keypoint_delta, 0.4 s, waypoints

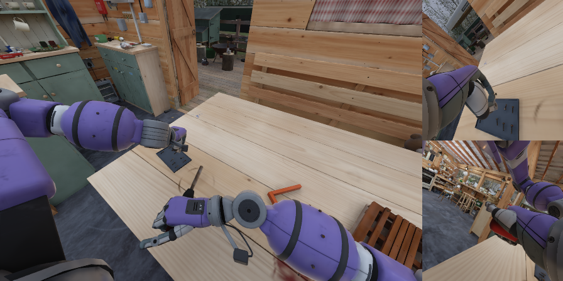R -116 411 104, -58 81 -8, -81 -57 13, 0, tips 68 94 79, 22 45 84, 5 40 78, -11 37 71. L -126 428 407, -7 99 13, -22 11 -97, 0, tips 18 -41 105, 19 -53 107, 7 -45 63, -10 -44 56. Base. Head 36 44. Camera 503, 0 69 73, 100 0 0

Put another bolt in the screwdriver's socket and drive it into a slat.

R500499500501501500501501500t496502501i500498493m500501492r500503494 L539476489480498494496503487t501496498i501505496m500500500r500500500 B500500500 E500500
